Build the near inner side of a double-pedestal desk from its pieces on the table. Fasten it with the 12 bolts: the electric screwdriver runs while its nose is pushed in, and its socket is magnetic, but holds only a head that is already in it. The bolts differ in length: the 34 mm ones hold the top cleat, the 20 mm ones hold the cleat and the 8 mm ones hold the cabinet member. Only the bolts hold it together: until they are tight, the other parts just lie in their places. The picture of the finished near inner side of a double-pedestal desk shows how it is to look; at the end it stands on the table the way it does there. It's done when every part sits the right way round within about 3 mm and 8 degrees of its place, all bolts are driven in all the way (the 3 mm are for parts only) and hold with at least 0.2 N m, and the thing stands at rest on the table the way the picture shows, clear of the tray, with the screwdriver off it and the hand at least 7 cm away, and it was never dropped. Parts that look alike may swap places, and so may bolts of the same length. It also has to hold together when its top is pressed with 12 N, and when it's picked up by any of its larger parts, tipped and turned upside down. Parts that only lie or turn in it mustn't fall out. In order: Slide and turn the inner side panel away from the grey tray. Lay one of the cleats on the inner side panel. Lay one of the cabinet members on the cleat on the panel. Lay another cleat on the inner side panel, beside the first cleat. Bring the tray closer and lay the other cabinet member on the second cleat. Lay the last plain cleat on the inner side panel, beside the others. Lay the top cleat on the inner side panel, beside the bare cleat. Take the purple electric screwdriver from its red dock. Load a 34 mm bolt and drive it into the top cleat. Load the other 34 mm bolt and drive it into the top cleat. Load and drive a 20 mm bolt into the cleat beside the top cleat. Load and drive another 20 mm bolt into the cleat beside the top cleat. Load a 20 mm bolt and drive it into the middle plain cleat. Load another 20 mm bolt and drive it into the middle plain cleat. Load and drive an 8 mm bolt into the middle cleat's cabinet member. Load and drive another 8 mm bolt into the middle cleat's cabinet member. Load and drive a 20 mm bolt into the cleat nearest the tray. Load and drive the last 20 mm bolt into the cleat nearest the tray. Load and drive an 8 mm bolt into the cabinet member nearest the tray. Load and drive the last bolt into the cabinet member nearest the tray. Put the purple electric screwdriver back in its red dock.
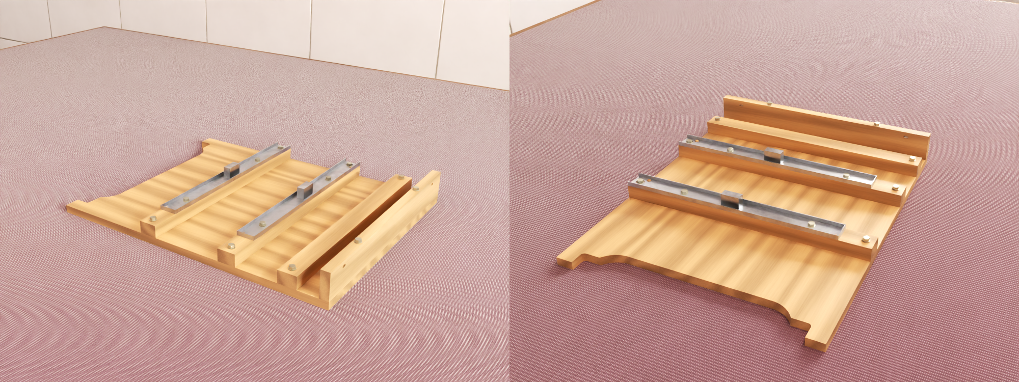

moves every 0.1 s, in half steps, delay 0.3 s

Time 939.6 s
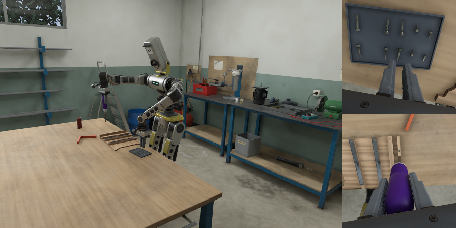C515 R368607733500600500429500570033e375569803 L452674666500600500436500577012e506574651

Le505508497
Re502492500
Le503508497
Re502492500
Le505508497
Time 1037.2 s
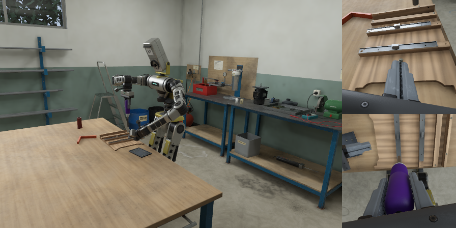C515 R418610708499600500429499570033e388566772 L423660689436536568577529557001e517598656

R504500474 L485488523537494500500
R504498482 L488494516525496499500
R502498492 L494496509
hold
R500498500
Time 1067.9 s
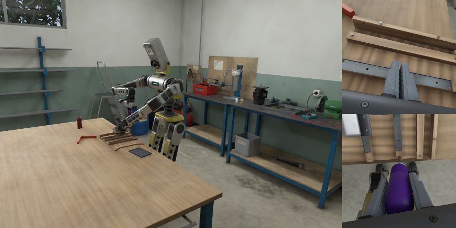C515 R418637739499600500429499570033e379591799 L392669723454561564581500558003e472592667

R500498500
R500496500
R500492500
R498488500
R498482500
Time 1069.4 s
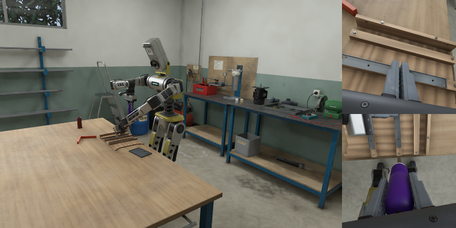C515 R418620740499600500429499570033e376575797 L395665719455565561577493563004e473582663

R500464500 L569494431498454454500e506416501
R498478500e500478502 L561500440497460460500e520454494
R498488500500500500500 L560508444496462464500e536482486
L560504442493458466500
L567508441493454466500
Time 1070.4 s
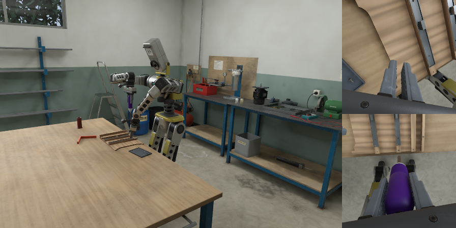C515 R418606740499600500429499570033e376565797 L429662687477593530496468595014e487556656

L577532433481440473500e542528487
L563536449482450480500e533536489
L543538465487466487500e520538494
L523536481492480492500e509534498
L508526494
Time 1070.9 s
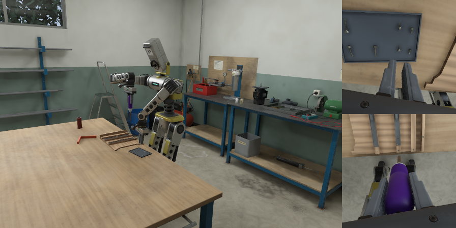C515 R418606740498600500429499570033e376563797 L452668666496600505435494576011e503562651

L500514500
hold
hold
hold
hold
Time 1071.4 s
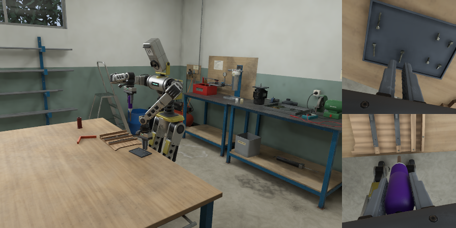C515 R418606740499600500429499570033e376565797 L456675663501600500426501567011e503567651

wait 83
L500502498e509508498
L498504498
L497508495500502500500e506514499
L493512494500504500500
R500496500 L495512495500504500500e504518501
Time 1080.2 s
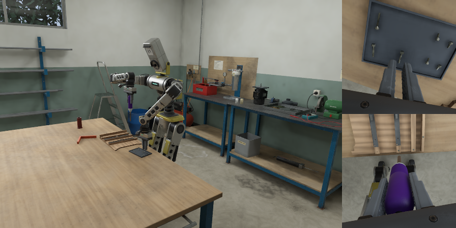C515 R418607740499600500429499570033e376564797 L456675662501600500426501567011e504568651

L497510497500504502500
L500512498e506516501
L498510500
L500506500e506514499
L500504502
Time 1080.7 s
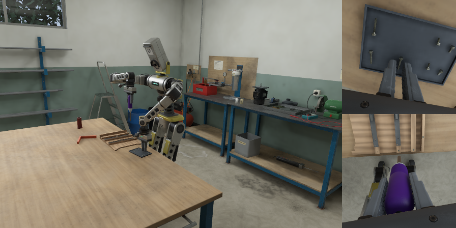C515 R418606740499600500429499570033e376564797 L455678661500600500428500569011e505572651

L500502500e508512500
L500502500500500500489
hold
hold
hold
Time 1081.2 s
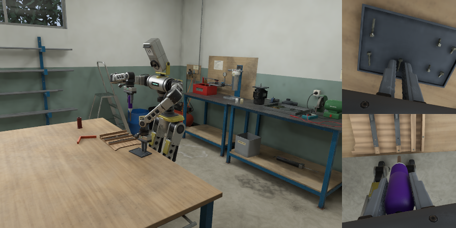C515 R418606740499600500429499570033e376564797 L455679661500600500428500569002e506575651

hold
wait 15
R501498496 L500496500
R500500490 L500488500e515502499
R502500484 L498474502502504502500e527504500
R503500476 L495466505505508505500e535502500
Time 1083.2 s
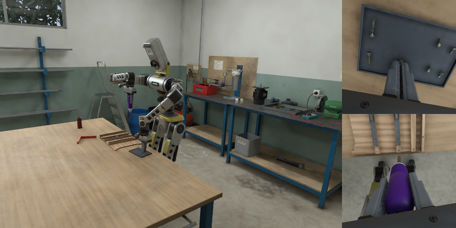C515 R418607739499600500429499570033e376564797 L455679661500600500428500569001e506575651

R503502470 L488458510510516512500
R500504465 L482456516514524518500
R501502461 L474456525519534527500
R501502459 L466462533523540534500
R501502459 L463468539523546542500
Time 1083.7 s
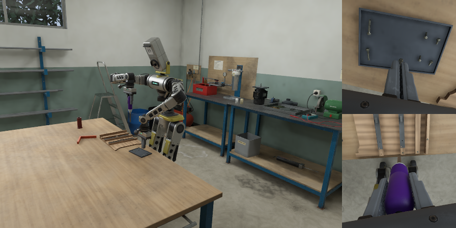C515 R418607733499600500429499570033e378564791 L452670663492599507437490577001e515574650

R501502459 L458472540521548546500
R501502461 L456476541517548551500
R501502461 L455478543517546553500
R501502459 L457480544514542556500
R501504457 L457482544511540560500
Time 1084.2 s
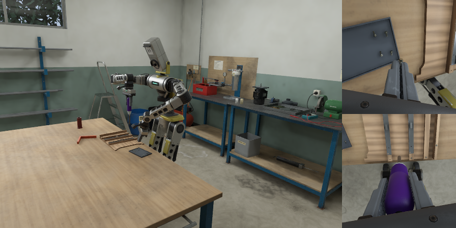C515 R418608722499600500429499570033e381564783 L442661674465587534482458589001e523576651

R501502457 L457484544506536563500
R501502459 L457486546506532565500
R502502462 L459488544504528566500
R502504462 L460490542501526568500
R503502460 L461494538499522567500
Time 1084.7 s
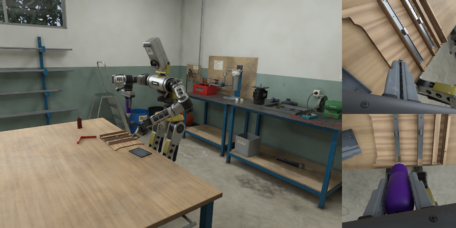C515 R419610712499600500429499570033e385564776 L431657684443560556533454583001e525585653

R501502461 L463498537500516566500
R499500469 L469502530500510555500
R499500475 L476504523498508545500
R500500484 L486502517499504531500
R500500490 L493502511500502520500
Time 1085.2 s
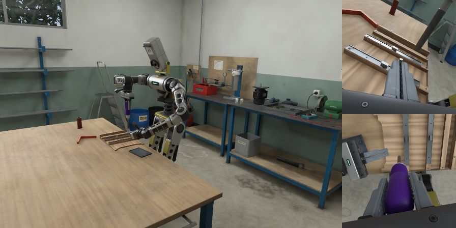C515 R419611701499600500429499570033e392564767 L420655695430517570569488572001e520609664

R501498496 L497502505
hold
hold
hold
hold
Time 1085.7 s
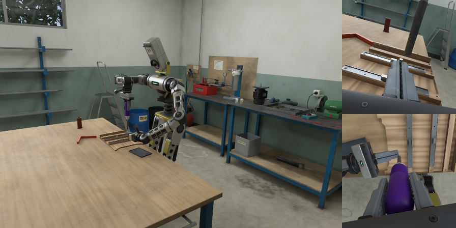C515 R419611698499600500429499570033e393564765 L418656697430506571571500570001e518615668

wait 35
R500498498
R497502495
R495504493
R496506491
R499504494 L500498500
R500504498
R500504500
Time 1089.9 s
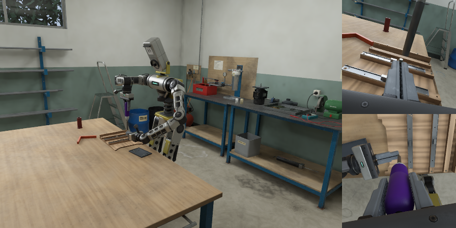C515 R418612697499600500429499570033e394565764 L418656697430506571571500570001e518615668

hold
R498502502
R500504502
R500506500
R500506500
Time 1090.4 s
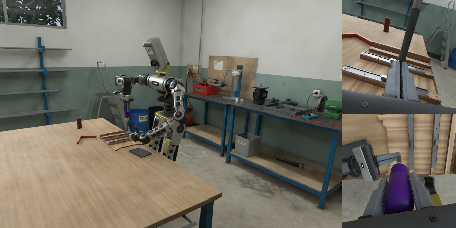C515 R418613696499600500429499570033e394565764 L418656697430506571571500570001e518615668

R500508500
R500508500
R500508498
R500510498
R502510498
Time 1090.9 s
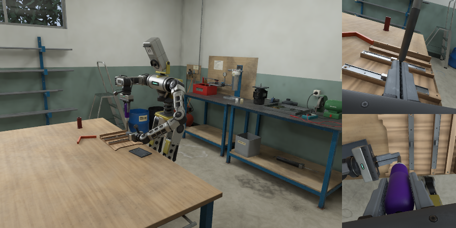C515 R418614696499600500429499570033e394566764 L418656697430507571571499570001e518615668

R502510500
hold
hold
R500504500
R500502500
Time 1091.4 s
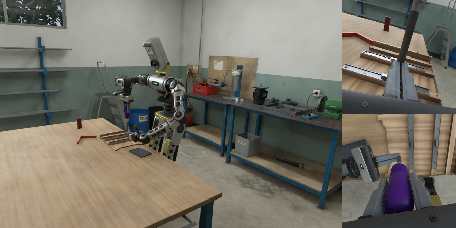C515 R418615696498600500429499570033e394566764 L418656697430507571571500570001e518615668

R502496498
R502492500
R502492500
hold
L502502500500500500500
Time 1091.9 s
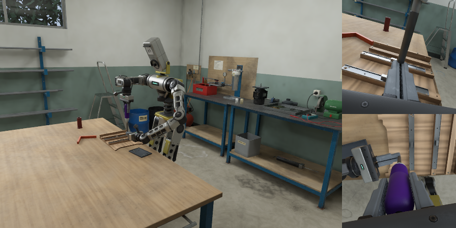C515 R418615696499600500429499570033e395565764 L418656697430506571571500570001e518615668

hold
hold
hold
L500502500
hold
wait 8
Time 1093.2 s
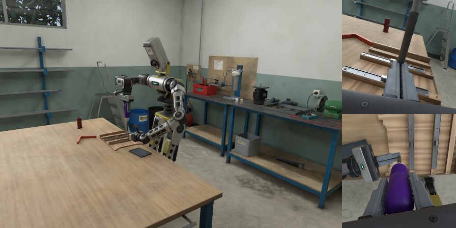C515 R419614696498600500429499570033e395565764 L418656697430505571571500570001e518615668

hold
hold
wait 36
L500502500500500500515
L500500500500500500506
L500500500500500500506
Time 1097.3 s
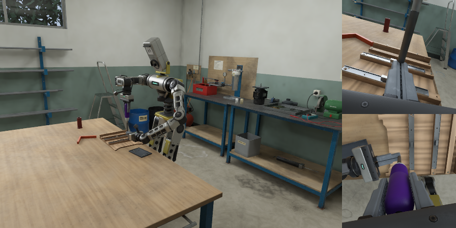C515 R419614696499600500429499570033e395565764 L418656697430505571571500570000e518615668

hold
L500500500
hold
L502500500500500500504
L502500498
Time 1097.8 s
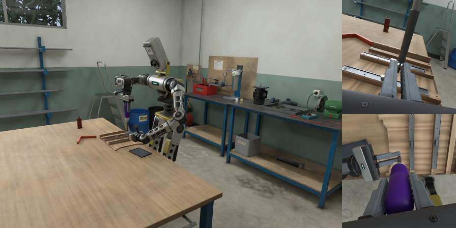C515 R419614696499600500429499570033e395565764 L418656697430505571571500570007e518615668

L506500493
L510500490
R496498501 L513500489
R489500502 L513498489
R478502505 L506500493497500497500
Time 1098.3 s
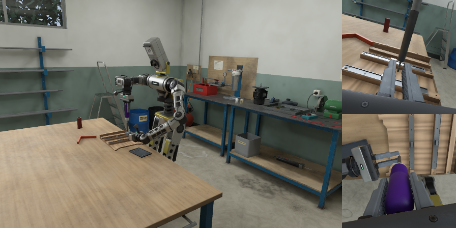C515 R419614696499600500429499570033e394565764 L419656696430505571571500570011e518615667

R467506509 L497502503495502495500
R454508512 L486504515491504494503
R442510514 L476506525488504491500
R435512514 L466508533484504488495
R431514515 L458510542483506484500e459484483
